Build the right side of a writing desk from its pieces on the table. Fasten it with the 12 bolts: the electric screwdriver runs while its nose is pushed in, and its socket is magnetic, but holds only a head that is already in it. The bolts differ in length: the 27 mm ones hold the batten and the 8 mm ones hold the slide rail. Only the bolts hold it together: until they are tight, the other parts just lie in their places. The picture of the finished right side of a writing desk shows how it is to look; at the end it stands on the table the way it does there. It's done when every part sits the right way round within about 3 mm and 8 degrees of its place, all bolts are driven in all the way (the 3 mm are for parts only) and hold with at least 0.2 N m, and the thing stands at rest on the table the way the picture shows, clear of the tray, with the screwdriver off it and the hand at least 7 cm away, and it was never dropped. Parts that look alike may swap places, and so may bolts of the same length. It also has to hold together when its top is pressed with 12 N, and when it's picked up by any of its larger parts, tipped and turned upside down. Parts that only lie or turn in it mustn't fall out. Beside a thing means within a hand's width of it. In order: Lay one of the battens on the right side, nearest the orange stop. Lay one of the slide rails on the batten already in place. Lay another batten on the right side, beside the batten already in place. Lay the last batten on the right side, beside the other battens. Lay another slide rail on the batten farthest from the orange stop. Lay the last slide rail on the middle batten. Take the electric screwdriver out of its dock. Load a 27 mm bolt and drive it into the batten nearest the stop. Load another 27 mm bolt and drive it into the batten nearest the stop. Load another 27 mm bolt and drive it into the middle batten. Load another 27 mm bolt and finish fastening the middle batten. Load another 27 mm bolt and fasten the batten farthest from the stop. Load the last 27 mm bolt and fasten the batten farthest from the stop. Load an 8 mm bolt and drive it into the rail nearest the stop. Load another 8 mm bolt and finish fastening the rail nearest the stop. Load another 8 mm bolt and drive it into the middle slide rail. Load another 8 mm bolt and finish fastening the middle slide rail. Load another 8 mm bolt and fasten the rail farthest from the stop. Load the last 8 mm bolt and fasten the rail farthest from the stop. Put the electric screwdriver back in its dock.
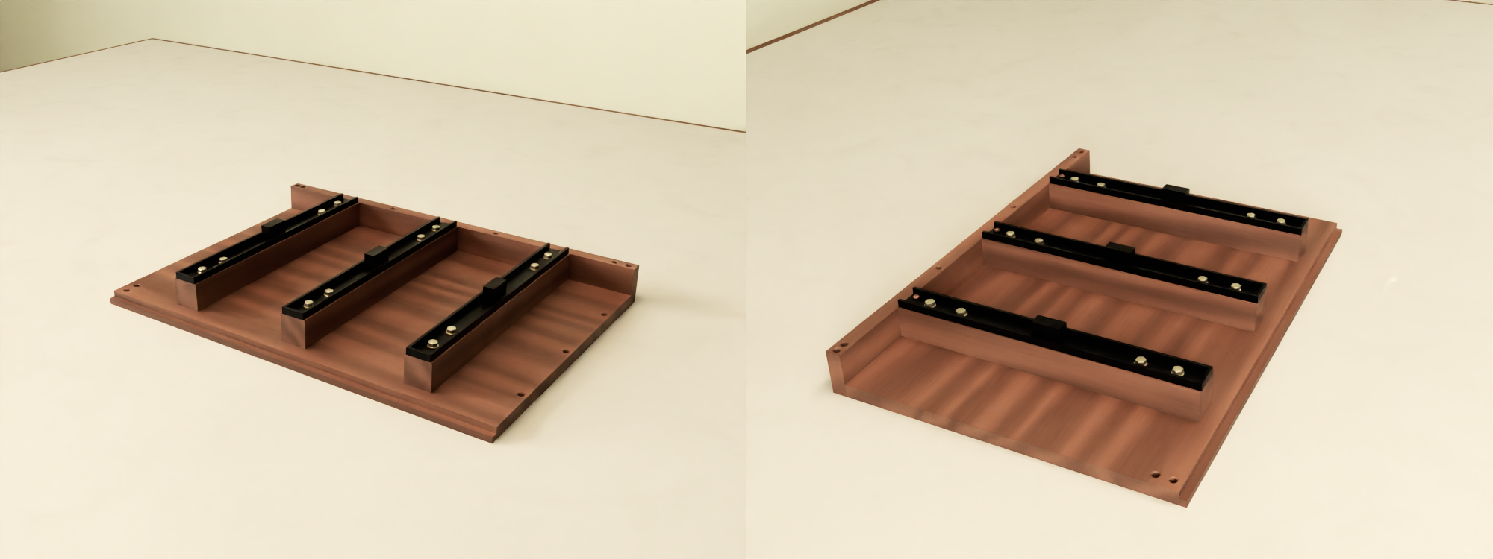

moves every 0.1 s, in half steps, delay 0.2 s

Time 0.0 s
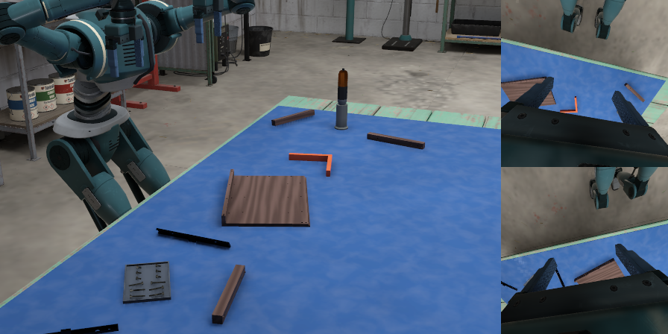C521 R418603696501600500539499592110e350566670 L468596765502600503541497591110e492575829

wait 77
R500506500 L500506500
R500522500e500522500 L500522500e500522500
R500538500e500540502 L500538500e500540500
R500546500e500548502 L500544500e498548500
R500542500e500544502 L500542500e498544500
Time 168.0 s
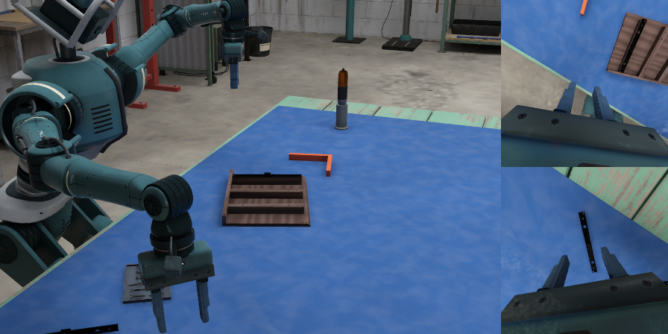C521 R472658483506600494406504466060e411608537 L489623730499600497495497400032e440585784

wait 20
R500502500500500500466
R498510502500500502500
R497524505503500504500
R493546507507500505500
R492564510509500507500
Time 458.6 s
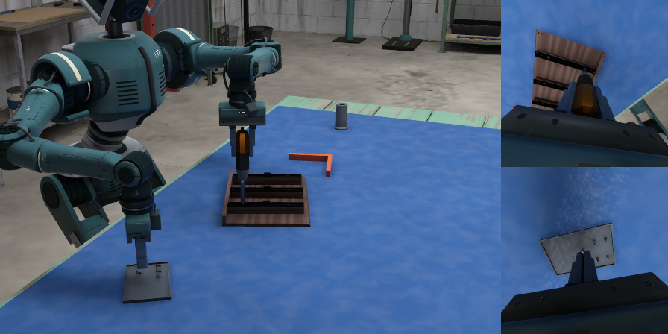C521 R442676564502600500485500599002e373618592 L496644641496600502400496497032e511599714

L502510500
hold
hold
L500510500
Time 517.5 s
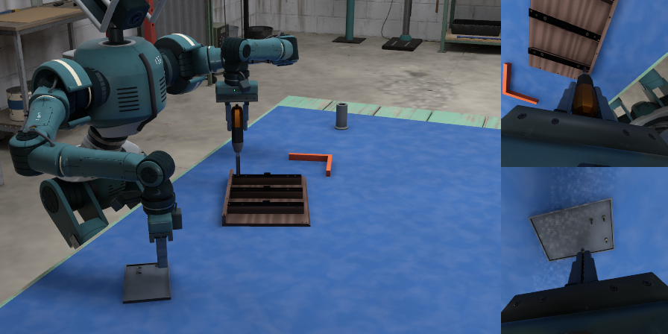C521 R453676565502600501482499598002e383622592 L492643689496600502400497497032e525603754

L500506500
L500508500
hold
hold
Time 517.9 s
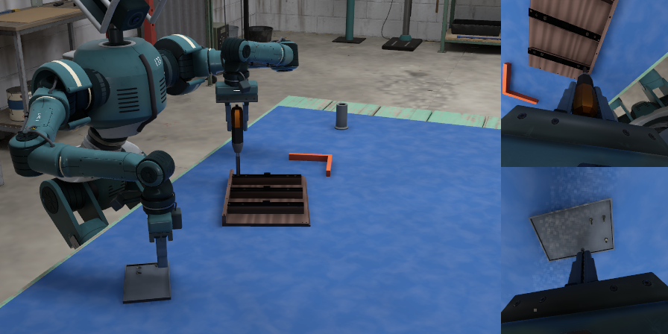C521 R453676565502600501482499598002e383622592 L492643689496600502400497497032e525607752

L500506500
hold
hold
hold
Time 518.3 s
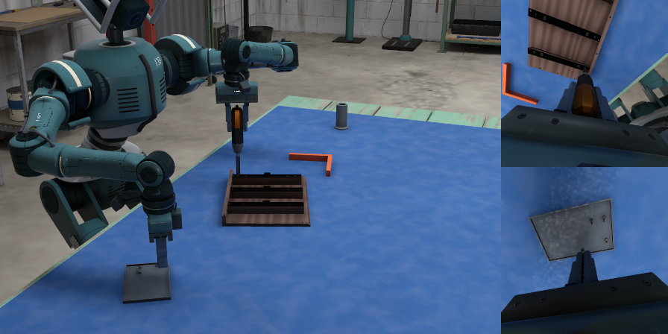C521 R453676565502600501482499598002e383622592 L492643689496600502400496496032e525607752

L500506500
hold
hold
L500506502
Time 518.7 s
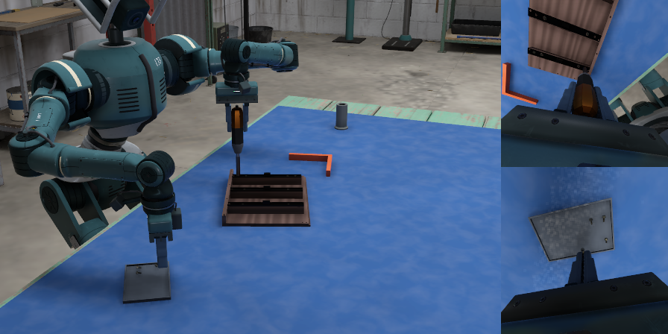C521 R453676565502600501482499598002e383622592 L492644689496600502400496496032e525607752

hold
L500506500
hold
Le501524492
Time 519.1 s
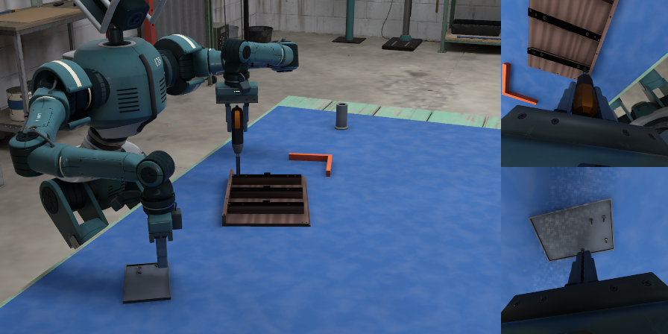C521 R453676565502600501482499598002e383622592 L492644689496600501400496496032e525607753

Re500492500
L500506500
L500508502
L500510500
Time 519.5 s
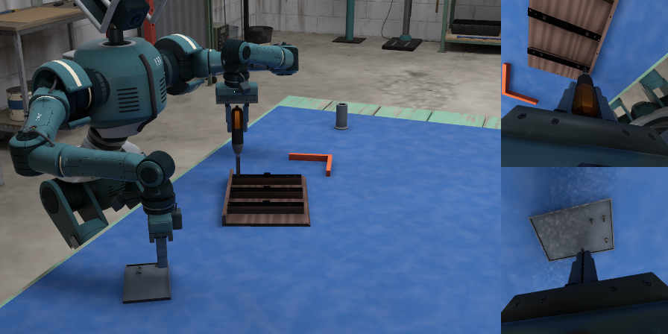C521 R453676565502600501482499598002e383622592 L492644689496600502400496496032e525610752

L500508500
L500508500
hold
L500508500
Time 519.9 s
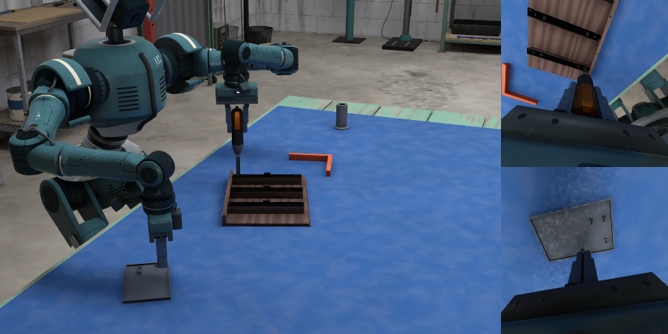C521 R453676565502600501482499598002e383621592 L492644689497600502400497496032e525609752

L500510500
hold
hold
hold
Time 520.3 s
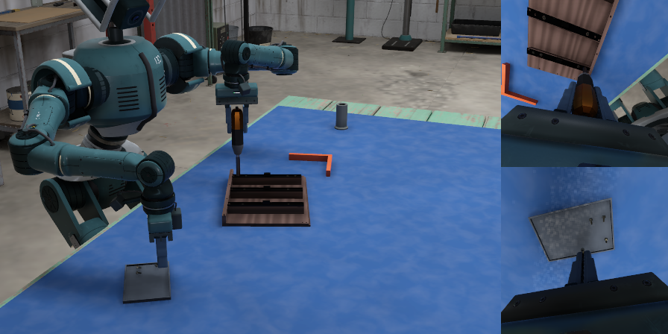C521 R453676565502600501482499598002e383621592 L492644689497600502400497496032e525610752

hold
hold
hold
hold
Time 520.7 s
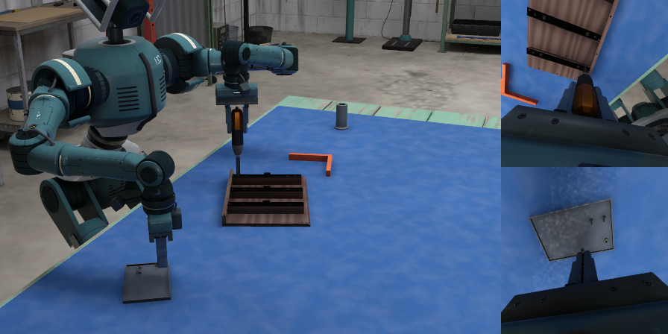C521 R453676565502600501482499598002e383621592 L492645689497600502400497496032e525610752

hold
L500508502
Le499530494
hold
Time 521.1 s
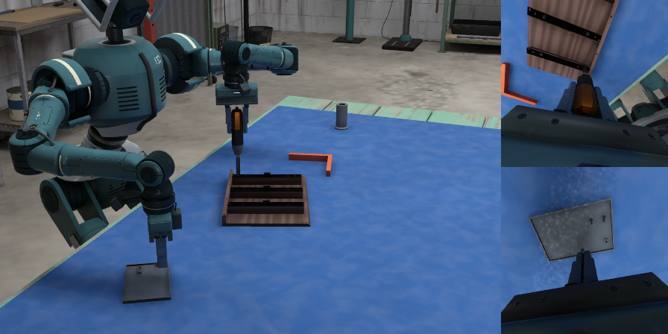C521 R453676565502600501482499598002e383621592 L492645689497600502400497496032e525610752

L500510500
hold
L500508500
hold
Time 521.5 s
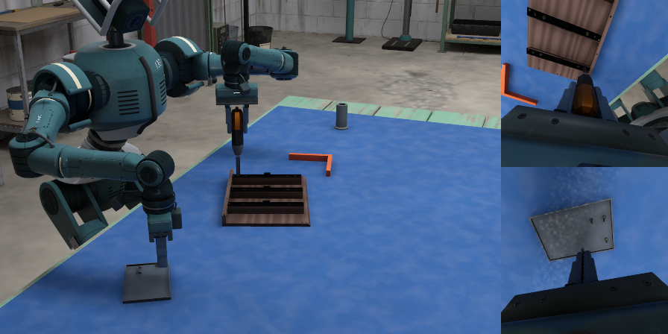C521 R453676565502600501482500598002e383623591 L492645689497600501400497496032e525613751

hold
hold
hold
hold
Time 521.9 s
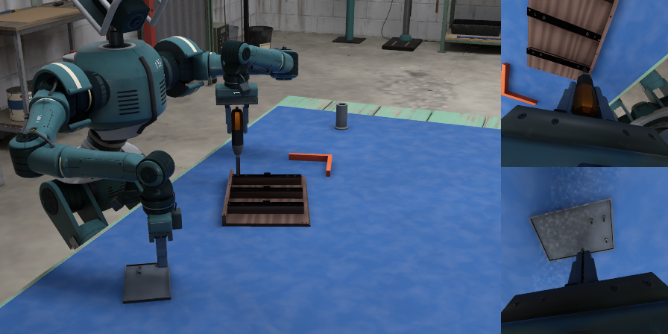C521 R453676565502600501482499598002e383623592 L492645689497600502400497496032e525613751

hold
hold
hold
hold
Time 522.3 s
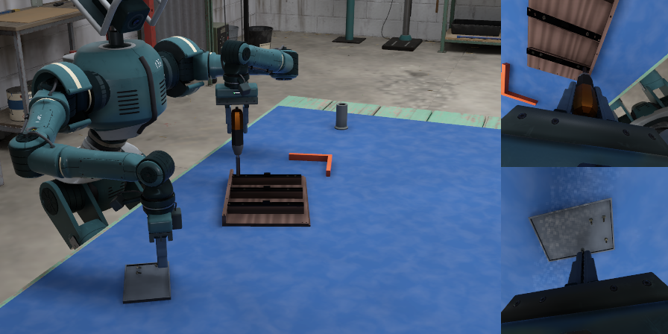C521 R453676565502600501482499598002e383623592 L492645689497600502400497496032e525613751

hold
hold
hold
hold
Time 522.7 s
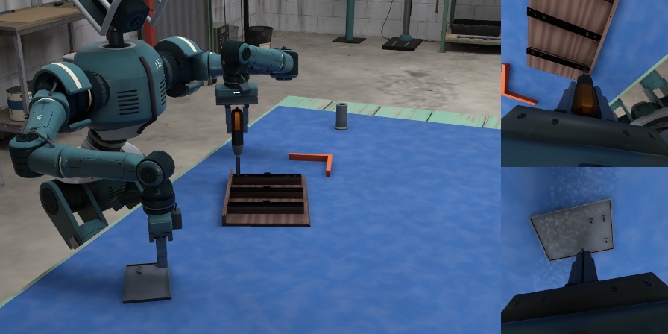C521 R453676565502600501482499598002e383623592 L492645689497600502400497496032e525613751

R503500504500492498500
R503498508501480496500 L500504500
R506496513503462491500 L506502499501502506500e501492508
R508494521502444486500e477500498 L512500498502502512500
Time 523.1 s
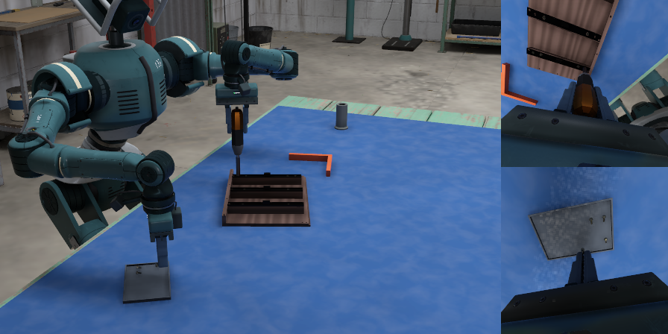C521 R453676566503600501478500597002e383623591 L492645689496600502400497496032e525613751

R511492527501428482500 L522502498501500520500e501494528
R511492530501418480500e473510499 L532502498501500528500e501488538
R512484532498414478500 L538502499500500535500
R512488532494416477500 L539510501500500536500
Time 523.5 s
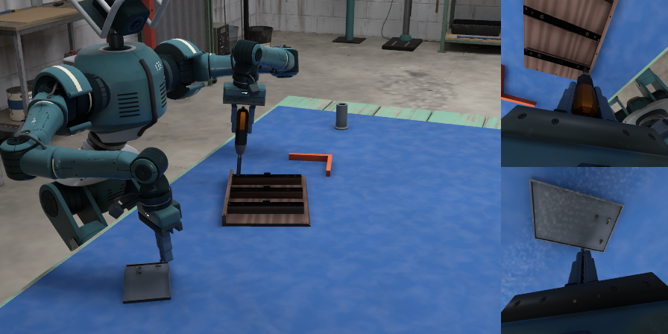C521 R455675570513599506436504577002e378624591 L496644688485599503401485496032e525612754

R512492532492414475500 L538510499500500536500
R510488533489414473500 L532510498501500530500
R510488533485416472500 L522502498501500520500
R510488533483418471500 L514492500500500510500
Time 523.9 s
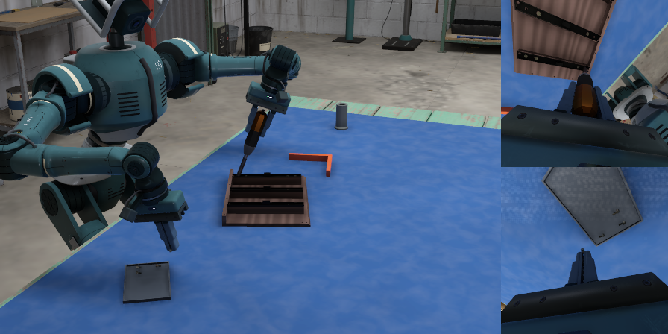C521 R457672577525596513405522522002e373624591 L504646688459591503409459496032e526615759

R510488533480420469500 L512480498e500480500
R512486532478422467500 L513472494e500464500
R512488532474420466500 L504468479496494501500
R509490531471422464500 L493470459494488503500
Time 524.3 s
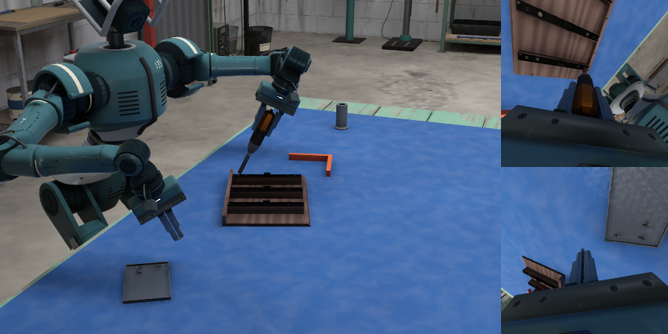C521 R460669584537591519419542460002e367625592 L508644688453588503412453496032e526615759

R509490531469424463500 L479470437490482504500
R511488530467426461500 L468470418489478504500
R512488532465428461500 L460474410487474504500e494486454
R510486533461430460500e481512505 L459476404487472504500
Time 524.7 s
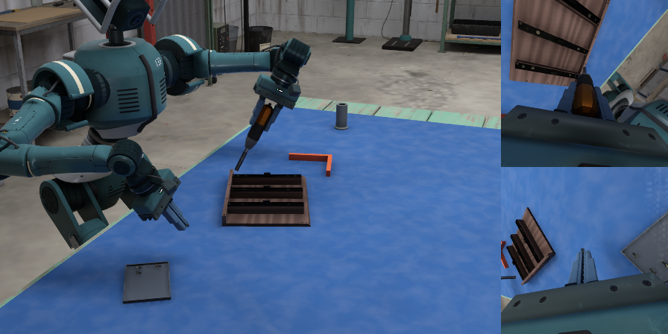C521 R463667591549584524469543415002e362625593 L505638677451587494413451490032e525611754

R510484533458432459500 L457474404487474504500
R512484532456436457500 L459470404485474505500
R511488530459442461500 L461476403485472505500
R509486529463448464500 L461476403485472505500
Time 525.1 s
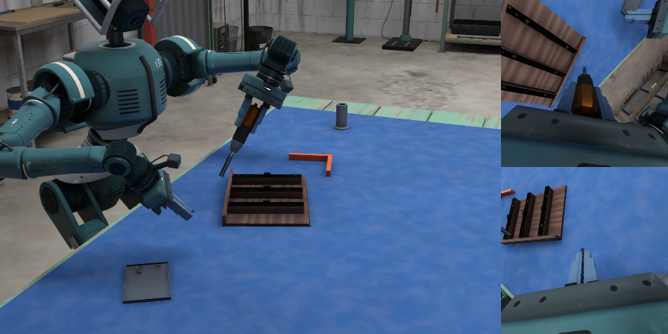C521 R466663598560575528527514405002e358627594 L495633656452584476418447478032e524607743

R508486523473462474500 L462478409487474504500
R505488517485478484500 L465478417489478504500
R504490511492488491500 L473486438490482504500
R503494506 L483494460492488501500
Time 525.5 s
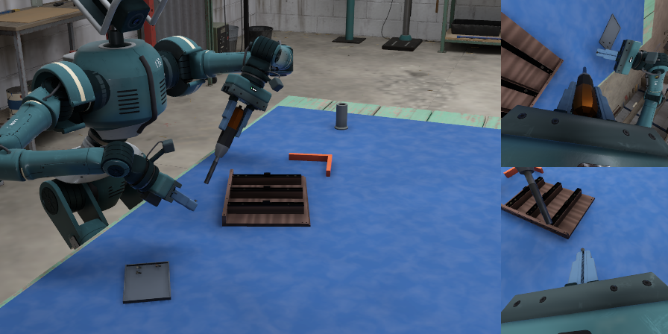C521 R468660604567567532557482420002e356629595 L487628636456579458426441468032e520605731

R503496504 L490500477
R500498502 L496502489
hold
hold
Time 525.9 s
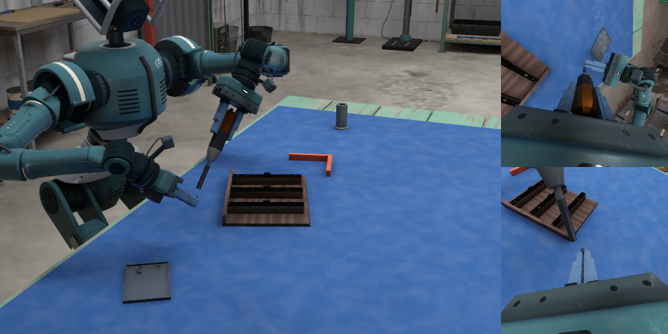C521 R468659605567566533559479422002e356629595 L483627628458577452429439465032e517604725

hold
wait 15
L500500498495506497500
L501504492487524486500
L502508487479540475500
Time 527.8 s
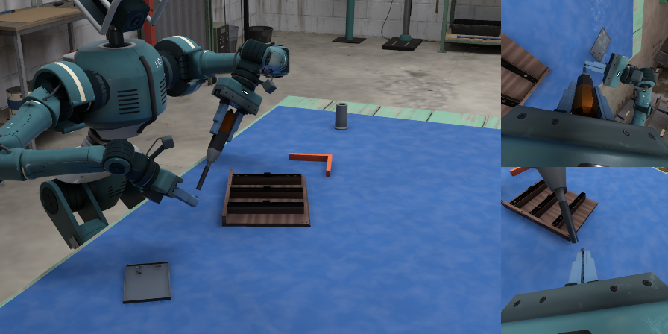C521 R468659605567566533559479422002e356629595 L483627627458577452429439465032e517604724

L502510489474552468500
L501508492471558464500
L499506492474552468500
L497504494482538477500
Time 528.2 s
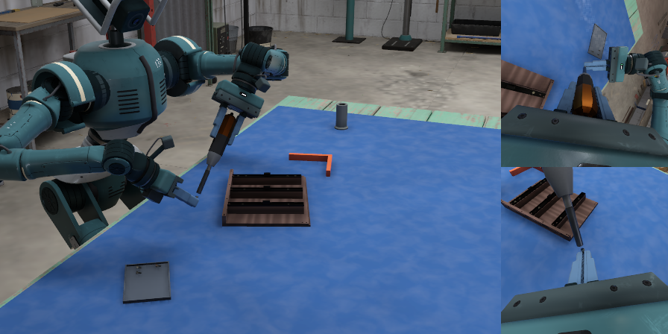C521 R468659605567566533559479422002e356629595 L484629625458578453413450495032e516606722

L495502497492518489500
L495500497498502500500
L495500497506486509500
L495498497516468520500
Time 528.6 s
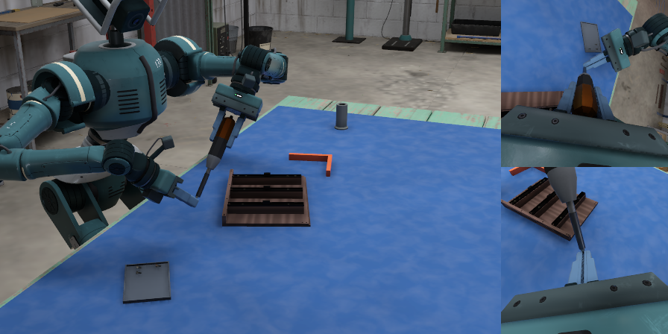C521 R468659605567567533559479422002e356629595 L483630623458579454409468527032e516608720

R500496502 L493498497524450530500
L496500499527440538500
L498500500530434542500
L500500500532432543500
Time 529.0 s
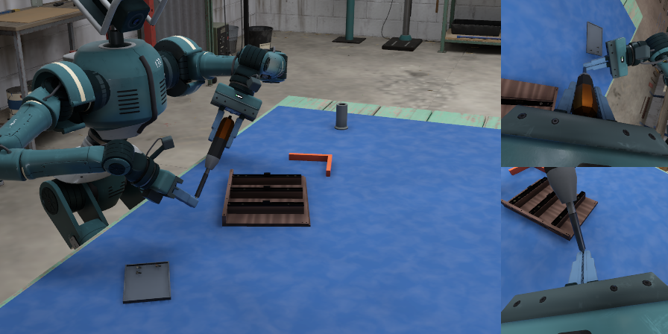C521 R468659605567567533559479422001e356629595 L482630623459578454411454502032e515607720

L500500500532430543500
L500500500534428545500
L502500500534428545500
L502502498529440538500
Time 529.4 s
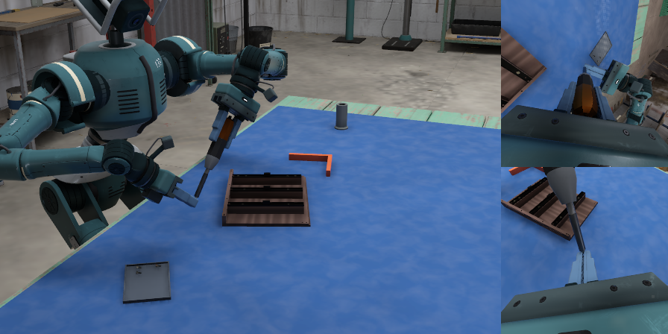C521 R468659605567567533559479422001e356629595 L482630624458577451442436449032e516605721

L500500498515468518500
hold
L500500500
L500502500498500500500
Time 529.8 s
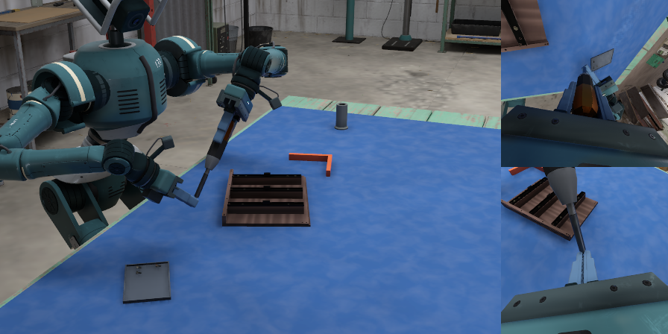C521 R468659605567567533559479422001e356629595 L482630624459576450486440421032e516603722

hold
hold
hold
L500500498497502496500
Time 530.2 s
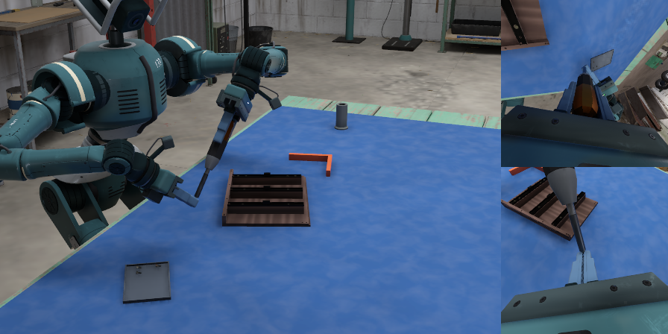C521 R468659605567567533559479422001e356629595 L482631624459576449486440421032e516604722

L500500500487526482500
L500500500471556464500
L500500500466572455500
L500500498463576452500
L500502498461578452500
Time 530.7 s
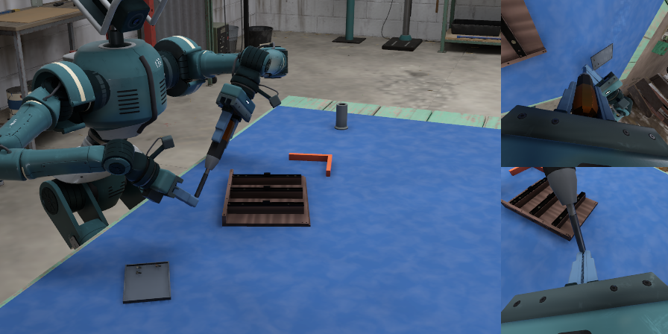C521 R468659605567566533559479422002e356629595 L482631624458576450462436434032e516605722

L500504500461578450500
L500502500463574454500
L500502498466568457500
hold
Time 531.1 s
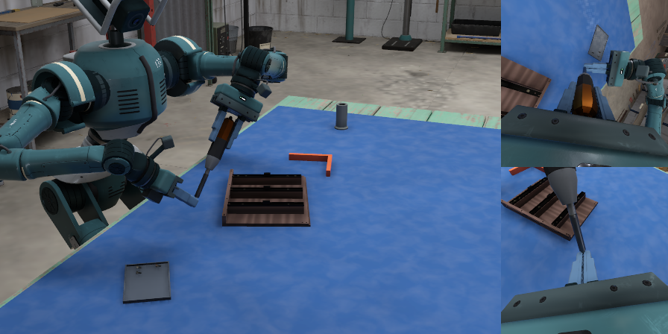C521 R468659605567567533559479422001e356629595 L483631623458577453416448489032e516607721

L500502500500500498500
L500500500505490505500
hold
hold
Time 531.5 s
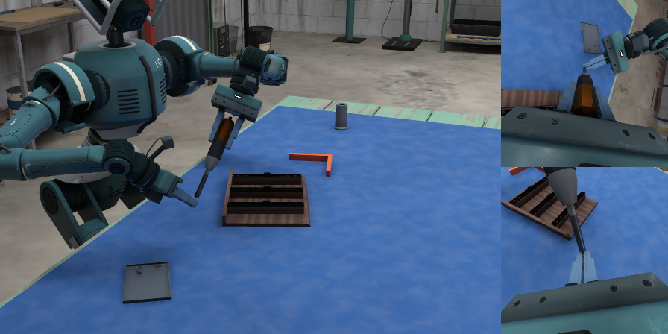C521 R468659605567567533559479422001e356629595 L483631623458578454409463521032e515609720

hold
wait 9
L500502500503494504500
L502500500513474514500
L502500502523452526500
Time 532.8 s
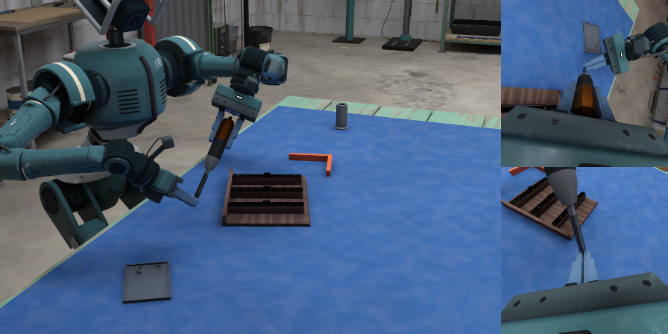C521 R468659605567567533559479422002e356629595 L483630623458578454409462519032e515609720

L502500502531436539500
L502500500536426544500
L500500498538422546500
L498500498538422546500
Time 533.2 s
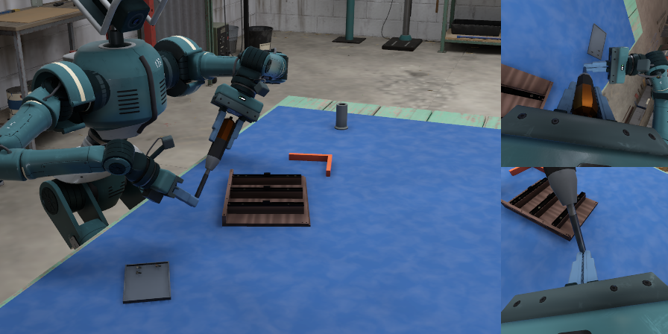C521 R468659605567566533559479422001e356629595 L483631624457577452419444483032e516608721

L498500498536424544500
L498500498529438536500
L500500498511476514500
L500500498497504496500
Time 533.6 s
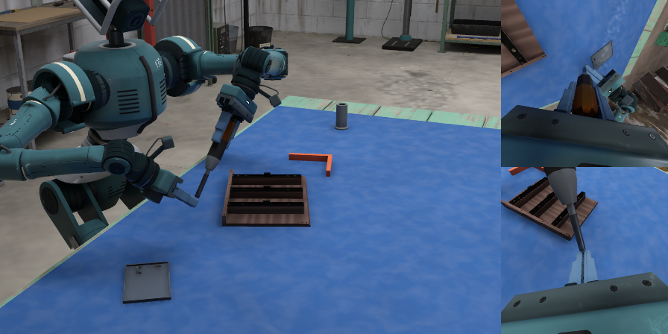C521 R468659605567567533559479422002e356629595 L482631624458576450468437429032e516605722

L500500498495508493500
hold
hold
hold
